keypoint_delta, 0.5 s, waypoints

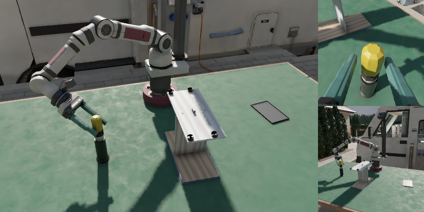R -203 591 707, 79 53 -31, -37 1 -93, 50. Camera 745, 0 58 81, 100 0 0

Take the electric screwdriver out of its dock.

R501501499486500464516499538
